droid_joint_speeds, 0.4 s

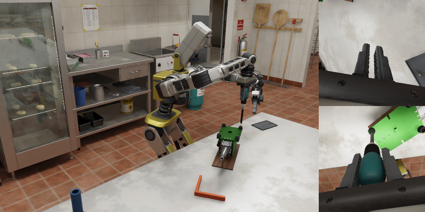R joints 114 22 -90 78 -70 104 -106, 470 -86 304, 0 -1 -100, -26 -96 1, 35. L joints 66 58 -65 97 -70 65 33, 483 171 133, 13 -68 -72, 0 73 -69, 10. Torso joints 330. Base. Camera 799 -1554 798, -47 81 -35, 86 51 -1

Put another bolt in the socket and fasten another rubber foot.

[-0.01, 0.01, 0.00, 0.01, 0.00, -0.01, 0.01, 0.77, 0.37, -0.32, -0.33, -0.44, -0.43, 0.45, 1.47, 0.91, 0.000, 0.000, 0.000, 0.000]
